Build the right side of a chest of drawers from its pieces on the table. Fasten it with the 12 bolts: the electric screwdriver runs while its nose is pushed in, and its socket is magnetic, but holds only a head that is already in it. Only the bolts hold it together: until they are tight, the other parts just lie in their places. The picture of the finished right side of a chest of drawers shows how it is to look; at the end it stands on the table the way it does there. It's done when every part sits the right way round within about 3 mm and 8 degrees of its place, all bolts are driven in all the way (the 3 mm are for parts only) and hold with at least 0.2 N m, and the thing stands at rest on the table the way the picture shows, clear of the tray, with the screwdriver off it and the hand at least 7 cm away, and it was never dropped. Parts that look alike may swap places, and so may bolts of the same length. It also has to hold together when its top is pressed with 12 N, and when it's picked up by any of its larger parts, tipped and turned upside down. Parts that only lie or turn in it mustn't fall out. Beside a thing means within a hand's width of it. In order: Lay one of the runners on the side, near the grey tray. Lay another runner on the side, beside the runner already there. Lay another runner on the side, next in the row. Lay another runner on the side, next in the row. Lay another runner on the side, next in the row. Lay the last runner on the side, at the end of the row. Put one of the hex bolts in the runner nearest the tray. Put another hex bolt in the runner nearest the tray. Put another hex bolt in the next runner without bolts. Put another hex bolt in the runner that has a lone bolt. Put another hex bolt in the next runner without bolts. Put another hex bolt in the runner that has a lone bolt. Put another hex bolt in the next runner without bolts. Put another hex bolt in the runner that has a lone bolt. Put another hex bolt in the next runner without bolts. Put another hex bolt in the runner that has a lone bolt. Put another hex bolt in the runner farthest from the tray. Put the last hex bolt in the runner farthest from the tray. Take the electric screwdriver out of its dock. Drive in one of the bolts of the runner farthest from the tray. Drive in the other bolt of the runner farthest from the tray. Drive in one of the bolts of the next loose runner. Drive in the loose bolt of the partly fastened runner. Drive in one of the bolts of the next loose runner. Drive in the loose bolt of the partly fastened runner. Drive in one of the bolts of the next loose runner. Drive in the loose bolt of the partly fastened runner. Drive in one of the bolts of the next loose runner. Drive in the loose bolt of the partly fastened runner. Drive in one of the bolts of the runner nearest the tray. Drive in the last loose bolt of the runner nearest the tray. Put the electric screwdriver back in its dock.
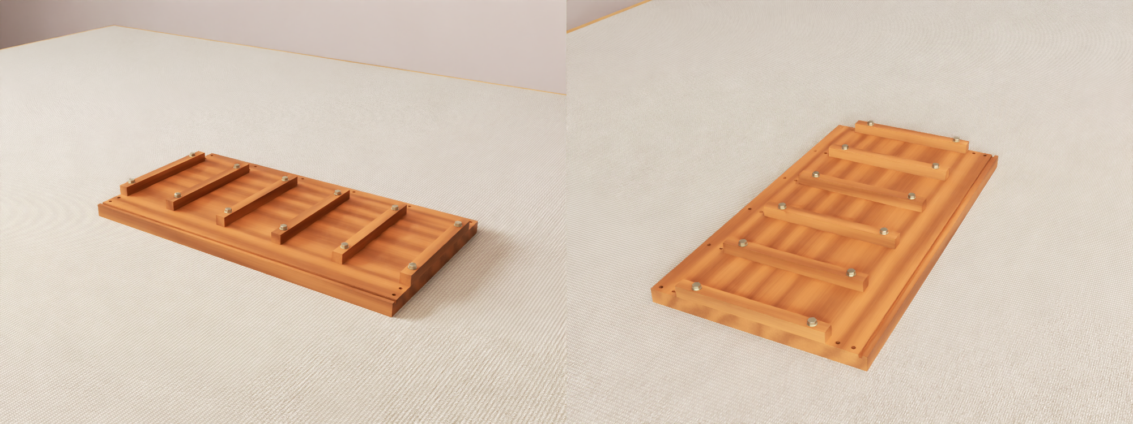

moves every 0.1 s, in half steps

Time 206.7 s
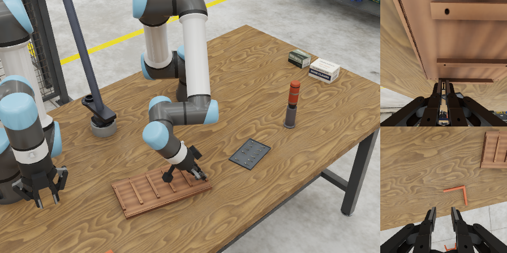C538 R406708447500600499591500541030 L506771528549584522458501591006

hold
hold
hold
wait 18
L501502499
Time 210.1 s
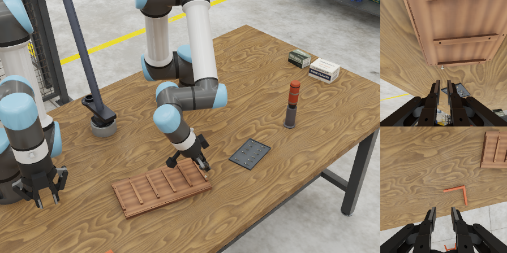C538 R406708447500600499591500541030 L510760531538590520469492595014

L558480530508532551500
L556488531510530550500
R500500500 L558492533510532550500
L559496534510532550500
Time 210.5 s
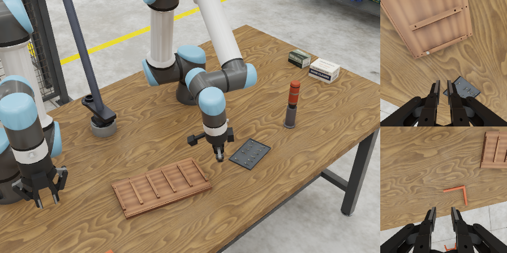C538 R405708447500600499591500541030 L523757538507598520498480598014

L562500537510530550500
L566502539510532550500
L565506537510532550500
L566508536510532550500
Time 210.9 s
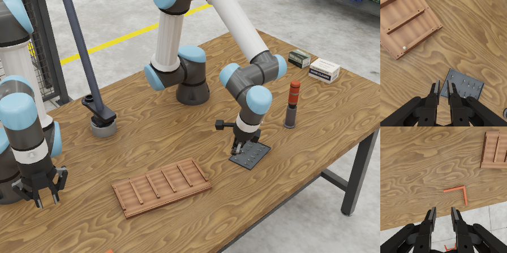C538 R405708447500600499591500541030 L536757546477593528530479593014

L563514536510532550500
L558518533511532548500
L559526531511532548500
L551534526511530545500
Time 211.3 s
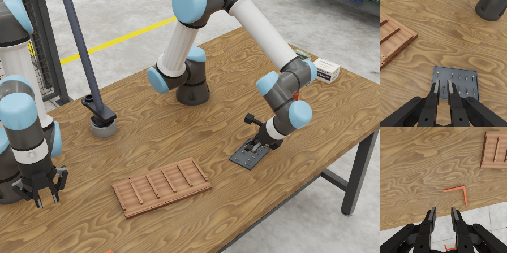C538 R405708447500600499591500541030 L550761553454578542557490581014

L539542520510526538500
L525542514507518527500
L513534507504510513500
L503524503
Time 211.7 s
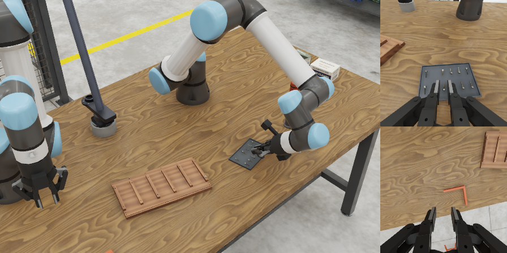C538 R405708447500600499591500541030 L556769557445565553569500572014

hold
L500502500
L501500499500500500500
hold
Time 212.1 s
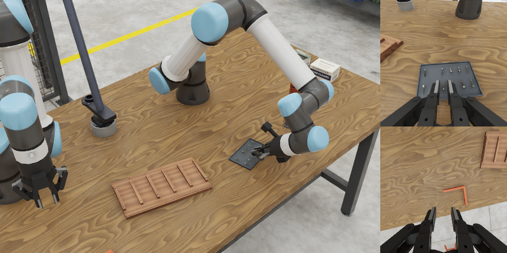C538 R405708447500600499591500541030 L556770556445565553569500572014

L500500500
hold
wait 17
L500502500500500500497
L499510501
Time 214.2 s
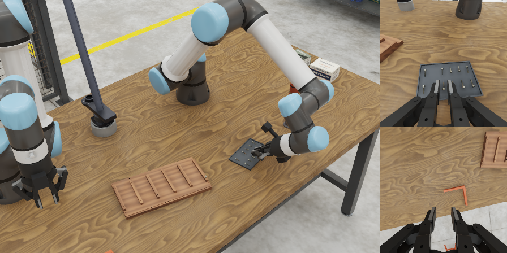C538 R405708447500600499591500541030 L556770556445565553569500572011

L496520504
L497522506
L499518504
L499514501
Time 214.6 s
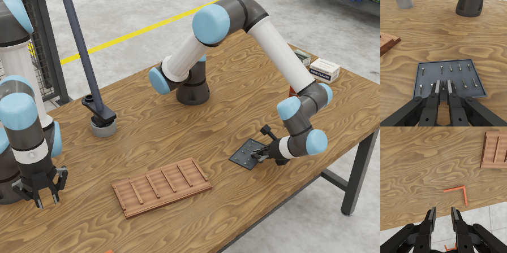C538 R405708447500600499591500541030 L555775557445564553569500572011

L499510499500500500503
L500504500500500500503
L500504500500500500496
hold
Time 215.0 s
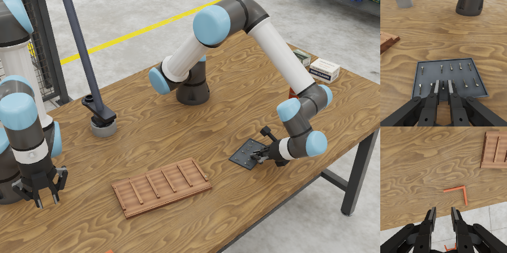C538 R405708447500600499591500541030 L555775557445564553569500572010

hold
hold
L500500500
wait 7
L499500501
hold
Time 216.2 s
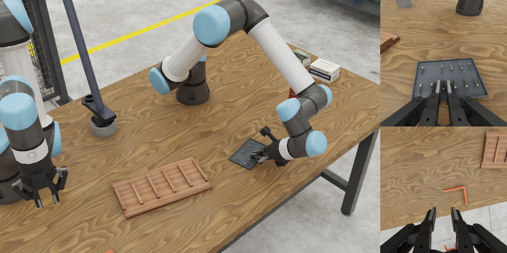C538 R405708447500600499591500541030 L555775557445564553569500572010

hold
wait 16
L500502500
L499502499500502500490
hold
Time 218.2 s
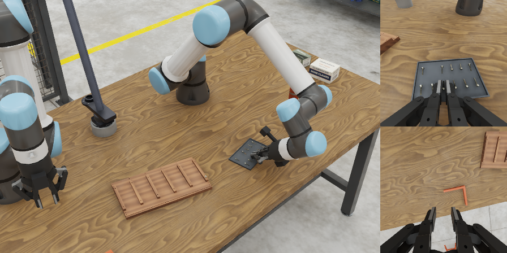C538 R405708447500600499591500541030 L555775557445564554570500571006

L500502500500500500500
hold
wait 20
L500498500
L500488500
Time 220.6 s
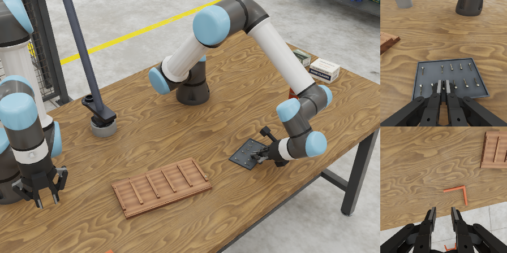C538 R405708447500600499591500541030 L555775557445564554570500572006

L496472501500498497500
L489454500499492490500
L476448498496486479500
L462454493493478465500
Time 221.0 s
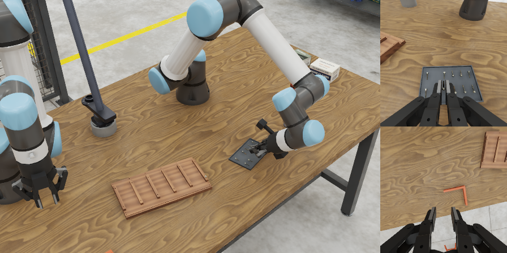C538 R405708447500600499591500541030 L552767557448569550565495576006

L448466490493472456500
L441474488492468452500
L436480490490468450500
L429482488490468450500
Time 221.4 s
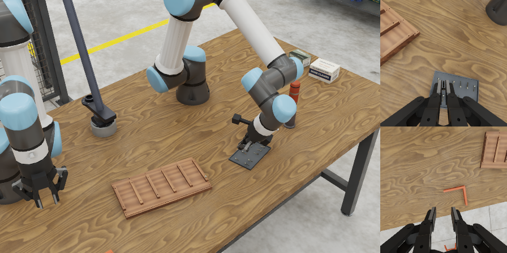C538 R405708447500600499591500541030 L540761555466587536542480589006

L427484488490468450500
L425488490490468450500
L427492491489468452500
L424494491490468450500
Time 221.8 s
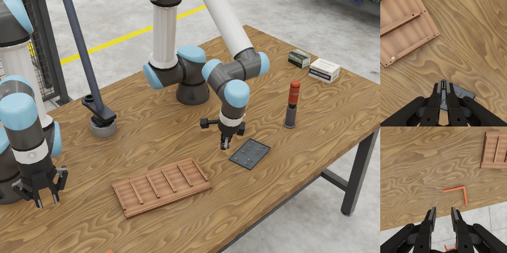C538 R405708447500600499591500541030 L523758552493597524510477597006

L427496491492468452500
L429502491490468453500
L431506490489468452500
L438514491492468452500
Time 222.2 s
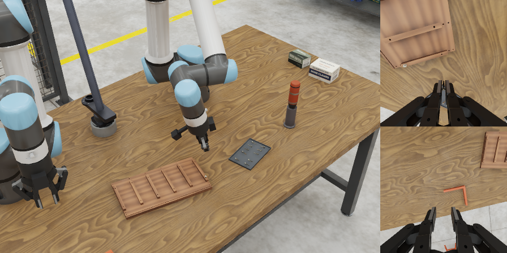C538 R405708447500600499591500541030 L508758550524595519479486597006

L446522491492470455500
L453534496495474460500
L465540498496482470500
L480538500496490484500
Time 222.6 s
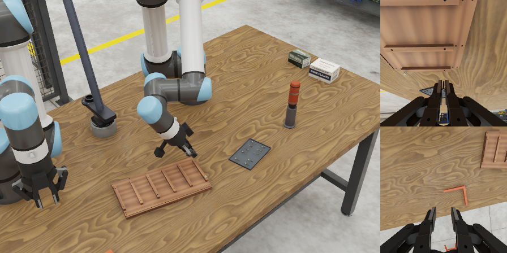C538 R405708447500600499591500541030 L498765549548585522459499591006

L493528501499496496500
hold
hold
hold
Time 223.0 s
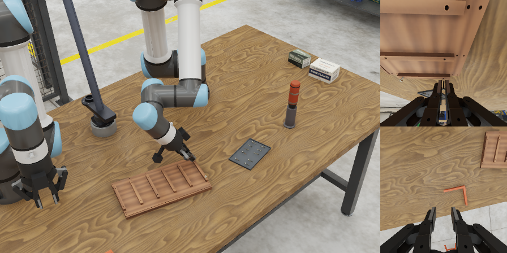C538 R405708447500600499591500541030 L497768549549584522457501590006

hold
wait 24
L500502500
L501506499
L501510499
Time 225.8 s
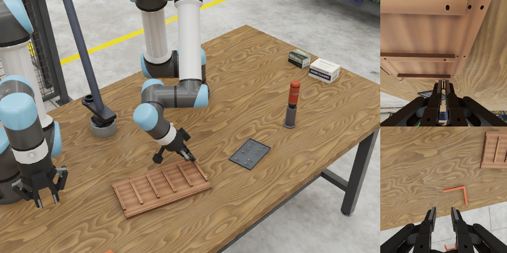C538 R405708447500600499591500541030 L497769549549584523457501590006

L500508500
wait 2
L500500500
hold
L500502500
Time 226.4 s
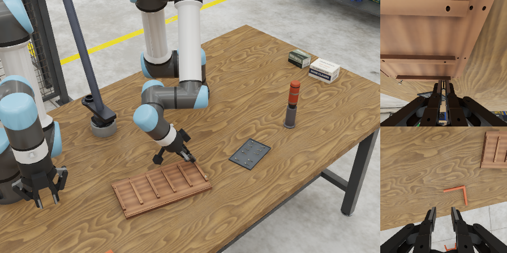C538 R405708447500600499591500541030 L497770549549584522457501590006

hold
L500502500
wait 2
L500502500
hold
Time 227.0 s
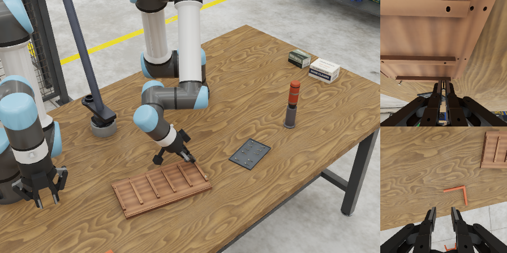C538 R405708447500600499591500541030 L497770549549584522457501590006

hold
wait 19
L500502500
L500504500499500499500
hold
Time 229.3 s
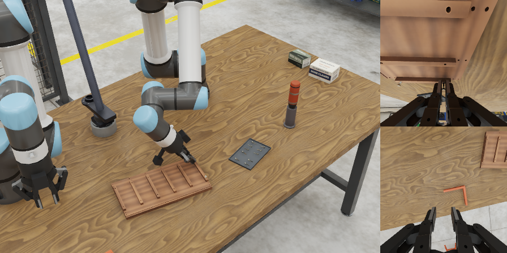C538 R405708447500600499591500541030 L497771549549584522457501590006

L500502500500500500514
L500500500500500500508
hold
hold
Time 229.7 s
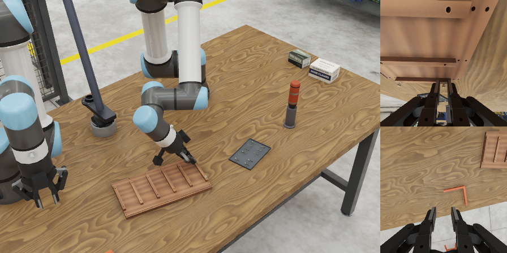C538 R405708447500600499591500541030 L497771549549584522457501590014

L500494500
L500484500
L503468500501502504500
L508452503501506510500
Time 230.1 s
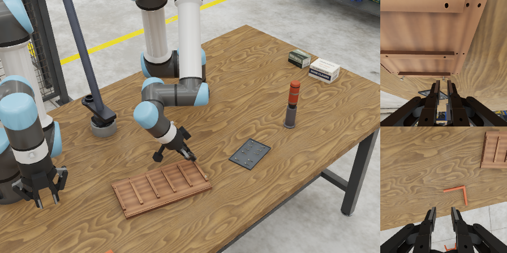C538 R405708447500600499591500541030 L497766549548585522458500591014

L521446507501512521500
L537458514505522537500
L551472517508528545500
L561480519507530550500
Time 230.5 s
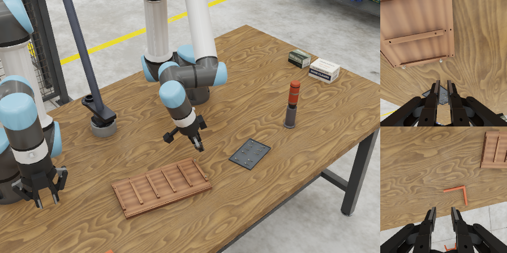C538 R405708447500600499591500541030 L506758552526595519477487596014

L565488520507530550500
L571494520507532550500
L573498520507532550500
L572500522508530548500
